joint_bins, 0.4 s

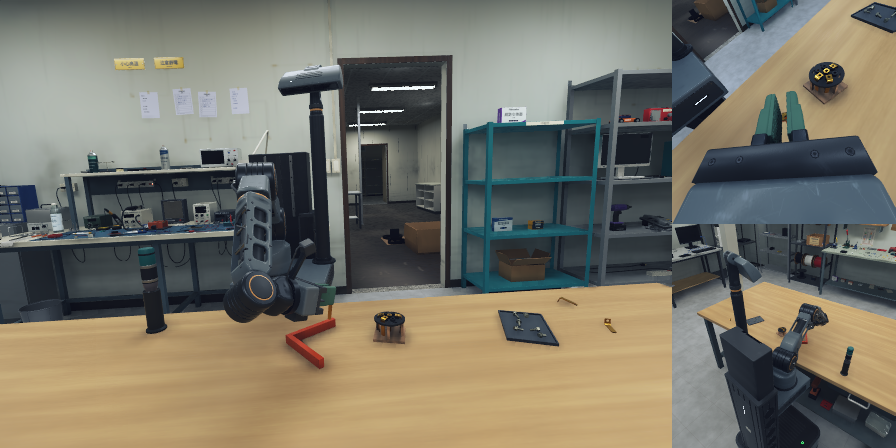R joints -12 55 75 52 106 40, 464 234 115, -74 61 -27, 64 77 -3, 10. Torso joints 405. Base. Camera 1129 317 369, -99 -8 -15, -8 100 -4

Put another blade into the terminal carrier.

106 145 107 160 138 138 21 128 128 128 128
